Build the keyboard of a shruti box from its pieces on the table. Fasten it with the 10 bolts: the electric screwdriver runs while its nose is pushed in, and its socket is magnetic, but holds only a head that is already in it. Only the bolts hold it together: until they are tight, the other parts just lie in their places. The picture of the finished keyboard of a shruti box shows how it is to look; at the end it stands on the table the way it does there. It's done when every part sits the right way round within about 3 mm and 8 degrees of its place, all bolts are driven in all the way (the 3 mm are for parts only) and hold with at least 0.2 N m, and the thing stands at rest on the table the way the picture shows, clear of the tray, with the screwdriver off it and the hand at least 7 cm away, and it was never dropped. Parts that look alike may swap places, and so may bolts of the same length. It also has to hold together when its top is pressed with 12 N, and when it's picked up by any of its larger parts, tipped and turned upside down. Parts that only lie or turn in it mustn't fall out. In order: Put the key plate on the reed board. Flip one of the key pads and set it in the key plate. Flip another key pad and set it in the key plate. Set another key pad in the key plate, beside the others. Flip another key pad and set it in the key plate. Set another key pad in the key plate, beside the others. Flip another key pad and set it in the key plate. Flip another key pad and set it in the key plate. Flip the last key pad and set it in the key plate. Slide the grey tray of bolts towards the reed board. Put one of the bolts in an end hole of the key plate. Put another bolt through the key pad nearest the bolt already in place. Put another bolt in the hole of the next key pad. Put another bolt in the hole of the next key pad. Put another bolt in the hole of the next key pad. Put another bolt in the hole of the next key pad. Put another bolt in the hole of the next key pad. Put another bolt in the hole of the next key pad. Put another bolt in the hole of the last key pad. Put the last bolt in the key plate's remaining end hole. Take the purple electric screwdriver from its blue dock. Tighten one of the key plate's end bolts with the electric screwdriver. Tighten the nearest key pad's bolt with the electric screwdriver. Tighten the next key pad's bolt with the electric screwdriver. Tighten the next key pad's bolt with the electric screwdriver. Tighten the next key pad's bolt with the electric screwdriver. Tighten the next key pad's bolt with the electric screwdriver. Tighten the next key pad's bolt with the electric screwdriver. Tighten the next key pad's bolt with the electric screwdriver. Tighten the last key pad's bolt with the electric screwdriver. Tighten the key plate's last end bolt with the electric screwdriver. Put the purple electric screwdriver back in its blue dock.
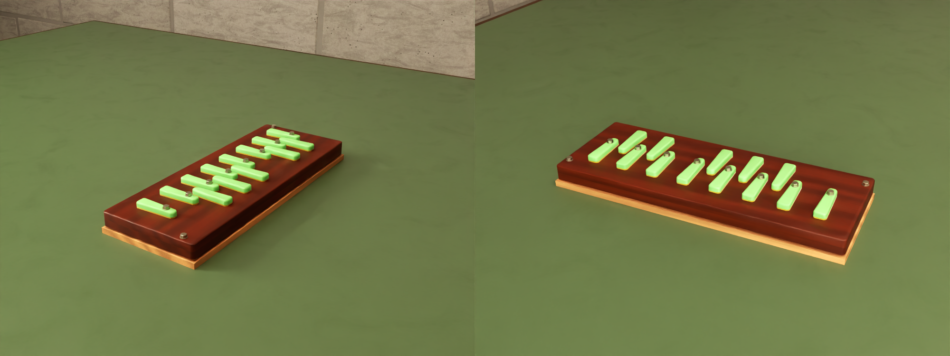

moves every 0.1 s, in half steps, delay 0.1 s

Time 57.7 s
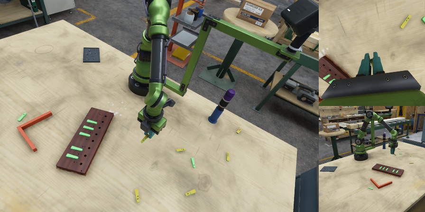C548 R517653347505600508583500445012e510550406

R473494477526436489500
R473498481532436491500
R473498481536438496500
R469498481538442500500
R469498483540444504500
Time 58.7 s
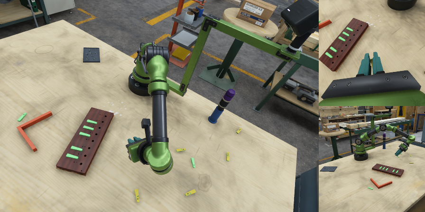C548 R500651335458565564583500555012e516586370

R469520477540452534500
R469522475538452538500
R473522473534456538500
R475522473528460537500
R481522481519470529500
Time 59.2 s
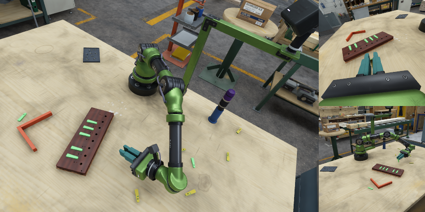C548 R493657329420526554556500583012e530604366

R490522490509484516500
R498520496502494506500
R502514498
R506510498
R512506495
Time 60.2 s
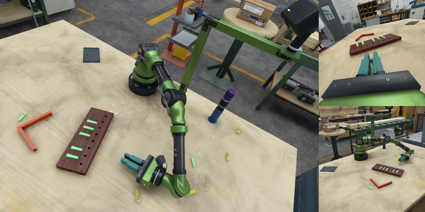C548 R496662324412513546547501588012e536621367

R508508498
hold
hold
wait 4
R502506502500500496500
R502506502498500494500
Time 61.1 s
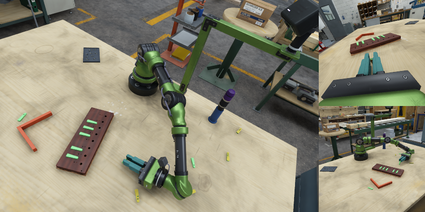C548 R497663323412513546546501589012e536622367

R502508500491502482500
R502512500484502467500
R504516500478502455500
R506520500471500445500
R506522500469500441500
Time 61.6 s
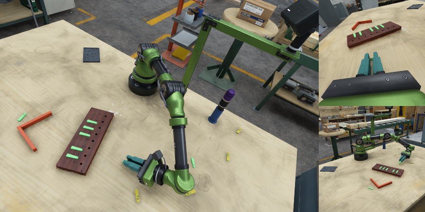C548 R498665323420542542547500588012e531608366

R506522500469502441500e403402519
R504524500471502441500
R502524502469500441500
R502522500469500441500
R504520500469500441500
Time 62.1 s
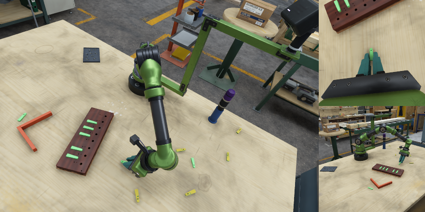C548 R499671322460589521546500589012e502579374

R504518500471502443500
R502514500474502449500
R502510498478500461500
R502506500487500479500
R500504500496500490514
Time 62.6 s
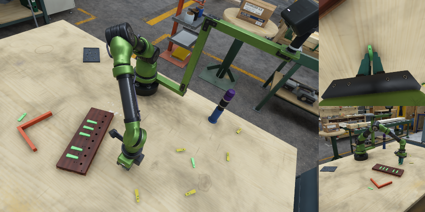C548 R500674322498600500547500588012e482574384

R500502500500500496505
hold
hold
hold
hold
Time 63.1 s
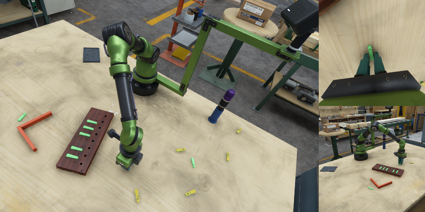C548 R500674322500600500547500588017e481574384

hold
hold
R502502498
R504502498
R506502498
R504504498
R502504498500500500496
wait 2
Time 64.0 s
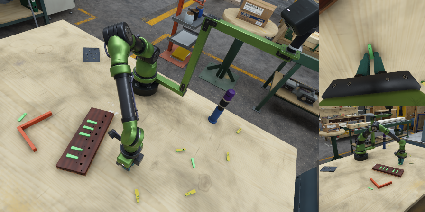C548 R501674322500600500547500588017e482574384

R500504500500500500496
R500504500500500500497
R500504500500500500497
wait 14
R500502500
R500498500
R496488500
R488472501500498500500
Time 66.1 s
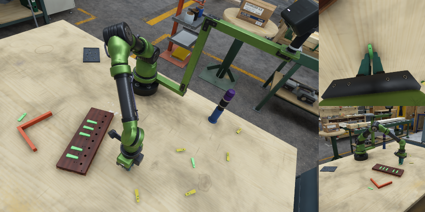C548 R501674322500600500547500588012e482574384

R472456499500494500500e485484523
R456448498500492500500
R438452499500488500500
R424464498500486500500
R412480494500484500500
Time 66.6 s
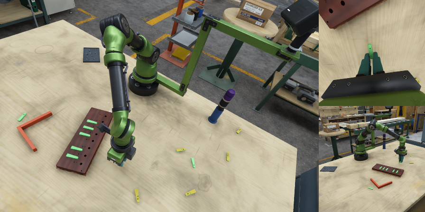C548 R489662321500600500540500592012e476570391

R406492494500484500500
R404504494500482500500
R408512492500482502500
R422520494500486502500
R442524495500490500500
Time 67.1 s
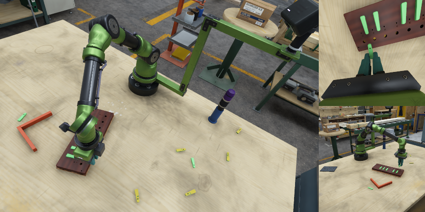C548 R466662320500600500526500597012e469575392

R464522498500494500500
R482514499
hold
hold
hold
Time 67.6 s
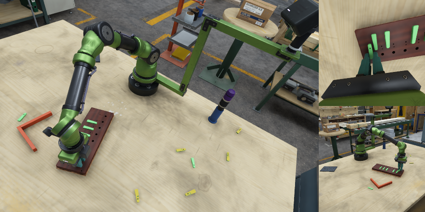C548 R457666319500600500521500598012e465579391

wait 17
R500502500
R500502500500498500500
R504504498
R506508498500496500500
R506508498
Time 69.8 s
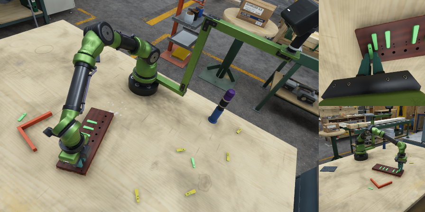C548 R457667319500600500520500598012e465580390

R504508500500498498500
R500506500
R500504500
R500502500
R500502500
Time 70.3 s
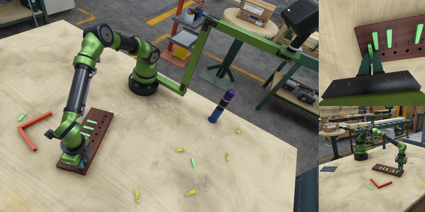C548 R458668318500600500519500598012e465580390

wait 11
R500502500
hold
hold
hold
hold
hold
hold
hold
hold
R500500500500500500507
hold
hold
hold
hold
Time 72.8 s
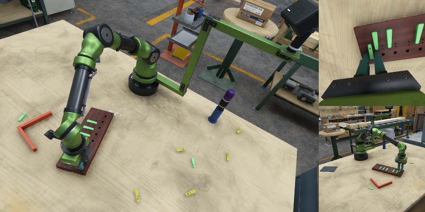C548 R458669319500600500519500598019e465581390

hold
R502498500
R506490498500504500500
R514478493500510500511
R535468486500522500500
R557464479500536500500e530484491
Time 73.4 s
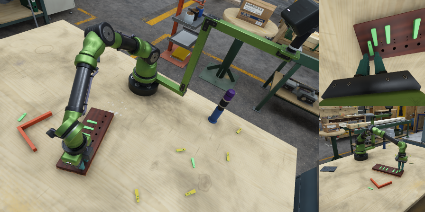C548 R462664317500600500527500596027e468578389

R577468474500548500500
R587476470500556500500
R595486466500560500500
R598496463500562500500
R599504465500564500500
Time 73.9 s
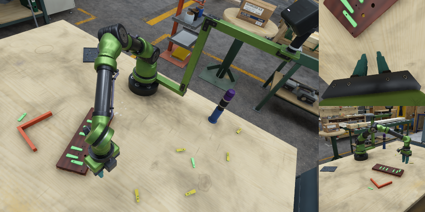C548 R483659309500600500568500574030e478576384

R591510470500562500500
R583518472500556500500
R573526475500550500500
R551528482500536500500e525526477
R530524491500520500500
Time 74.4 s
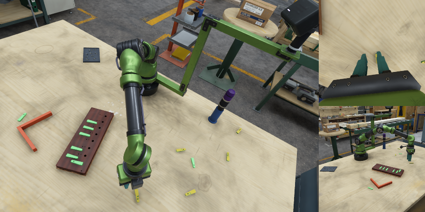C548 R507664301500600500596500527030e494582374

R514514495500508500500
R504506500
hold
R500500500
hold
hold
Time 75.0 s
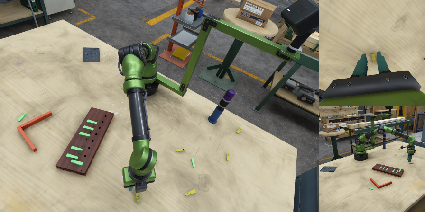C548 R509666301500600500597500524030e494583373

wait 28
R500500500500502500496
R498502500
R498506500
R500514500
R504522500
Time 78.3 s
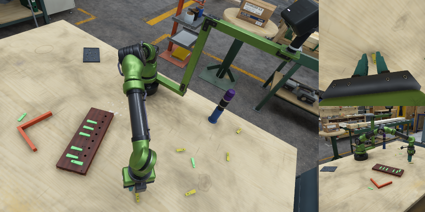C548 R508668301500600500597500523026e494584373

R504530502
R504532504
R502524502
R500512500500498500503
R500506500
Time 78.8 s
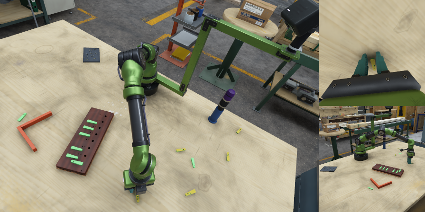C548 R509674301500600500597500523026e494586371

R500502500
R500502500498500500496
hold
R500502500500500500496
hold
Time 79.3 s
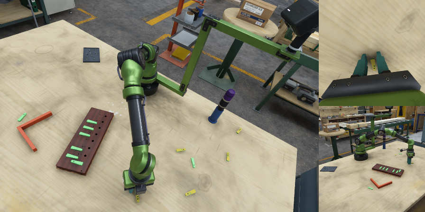C548 R509674301500600500597500524022e494586371

R498502500500500500496
R500502500500500500496
hold
R500502500500500500496
hold
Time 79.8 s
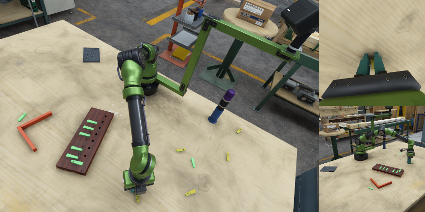C548 R509674301500600500597500524020e494587371

hold
hold
hold
R500502500500500500496
hold
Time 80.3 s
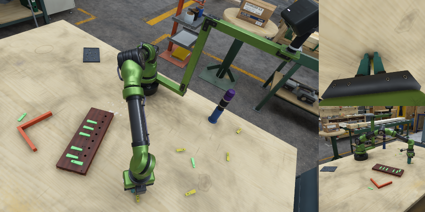C548 R509674301500600500597500524012e494587371

R500502500500500500497
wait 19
R500500500
R500498500
R498490502502498500500
R496466506508492504500
R492442510516484507500
R487424517529472511500
R479420523539462516500
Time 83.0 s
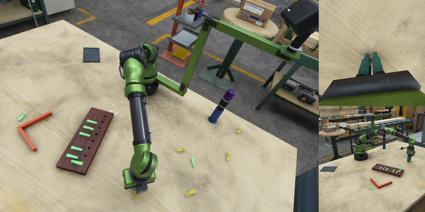C548 R508667303497600506595501530012e496585372

R479432531543456522500
R480448535543452526500
R477468533541450530500
R475486529540450534500
R471494523538452540500
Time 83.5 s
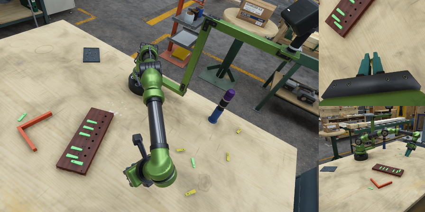C548 R502651310467588535575501567012e512593367

R471496519532452545500
R473498517528450545500
R473500515524450547500
R475512513518452549500e529478515
R478524511512452549500
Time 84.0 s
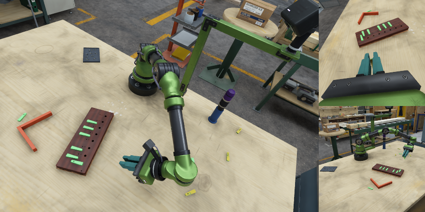C548 R494650316417549528532500595012e525590370

R482536511508454548500
R484542509504460542500
R490538504501474526500
R496528502501488512500
R500522502
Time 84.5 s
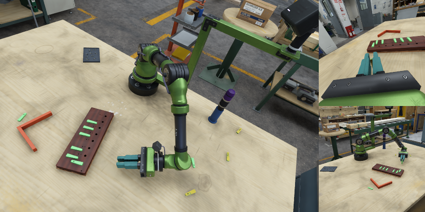C548 R490660318401515497497500600012e532594370

R502516500
R508508500500500500500
R512504499
R518504499
R520504501
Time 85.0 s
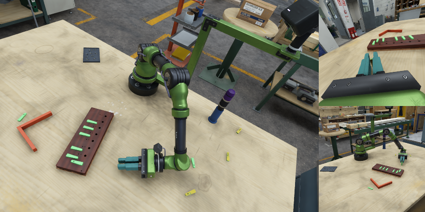C548 R491662318401513496496500600012e533596370

R522508503
R520508503
R512508501
R506506502
hold
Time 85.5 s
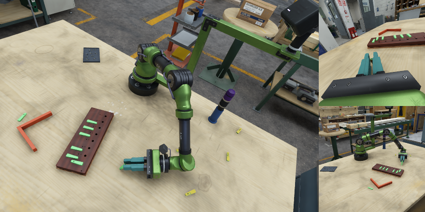C548 R496663318401513496496500600012e536598370

hold
hold
hold
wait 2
R500504500502500496500
R500504500502500490500
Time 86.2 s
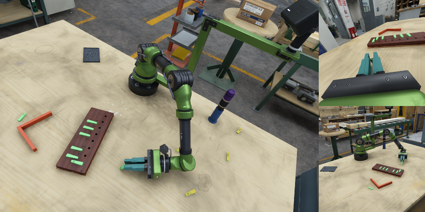C548 R497663318401514496496500600012e536598370

R502508502501502472500
R506512502502502454500e438444501
R504516502503500442500
R504518502503500438500
R504518502503502436500
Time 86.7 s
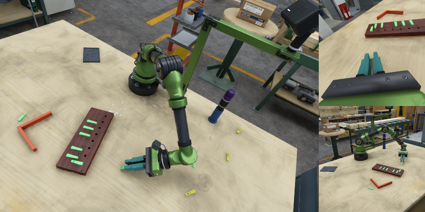C548 R498666318412548496496500600012e525587371

R502518502503502434500
R504518500503500434500
R504518500501500434500
R502518500501500434500e393490525
R502518500503500436500
